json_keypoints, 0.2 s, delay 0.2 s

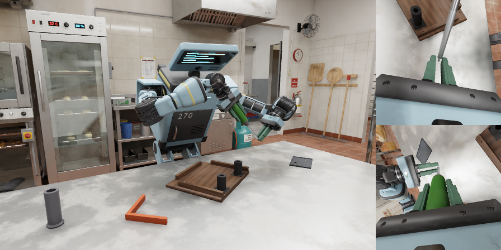R 484 46 257, 11 63 -77, -5 -77 -64, 33. L 502 153 142, -12 -65 -75, -98 18 1, 12. Base. Camera 1323 -665 421, -87 45 -19, 46 89 -1
{"right": {"points": [471.7, -29.6, 349.1, 485.8, 66.5, 273.6, 483.0, 25.3, 239.7]}, "left": {"points": [516.5, 230.3, 232.9, 486.0, 155.7, 142.6, 517.5, 150.1, 142.3]}, "base": [0.0, 0.0, 0.000]}

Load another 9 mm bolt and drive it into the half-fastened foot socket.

{"right": {"points": [471.5, -29.7, 350.2, 485.4, 62.6, 271.8, 483.2, 29.1, 244.0]}, "left": {"points": [518.5, 237.2, 237.9, 487.4, 162.7, 147.6, 518.8, 156.8, 147.3]}, "base": [0.0, -0.1, -0.001]}
